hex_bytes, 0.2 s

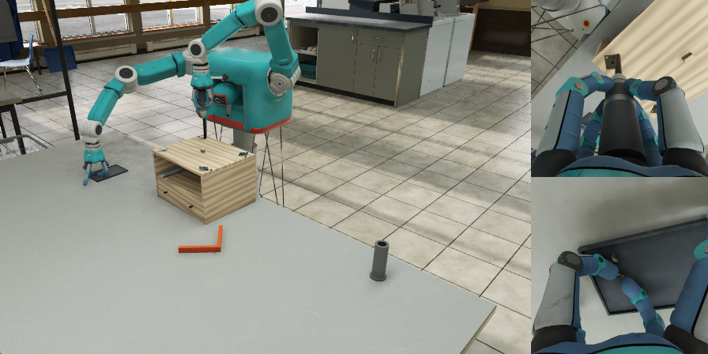R -720 826 1757, -6 100 1, 98 6 -19, 8, tips 0 -11 111, 96 0 108, 0 10 110, -90 0 114. L -237 499 1688, 0 100 -2, 75 -2 -66, 22, tips 0 15 122, 17 0 122, 0 -20 122, -19 0 122. Base. Camera 1588, 0 43 90, 100 0 0

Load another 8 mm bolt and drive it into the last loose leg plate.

805805801800800800EBF80080080080080080080080C8068008008008098067F4800800800F2A80080080080080080080080080080D800800800800800
